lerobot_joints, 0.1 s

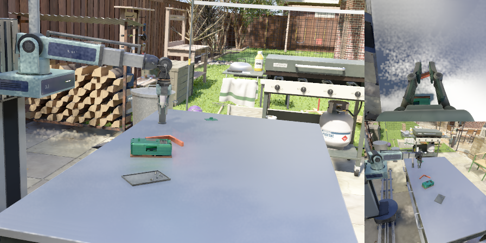R joints -18 84 77 77 -1 -85 90, 629 183 115, 1 -2 -100, 95 31 0, 18. Torso joints 675. Base. Camera 1145 -1850 555, -20 95 -23, 98 21 5
{"j1.pos": -17.7, "j2.pos": 84.1, "j3.pos": 77.0, "j4.pos": 77.0, "j5.pos": -1.3, "j6.pos": -84.9, "j7.pos": 89.5, "grip.pos": 19, "t1.pos": 675.0, "forward.pos": 0.0, "left.pos": 0.0, "turn_left.pos": 0.0}

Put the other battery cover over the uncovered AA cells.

{"j1.pos": -17.7, "j2.pos": 84.2, "j3.pos": 76.3, "j4.pos": 76.3, "j5.pos": -1.2, "j6.pos": -84.9, "j7.pos": 89.5, "grip.pos": 19, "t1.pos": 675.0, "forward.pos": 1.0, "left.pos": 34.6, "turn_left.pos": 0.0}
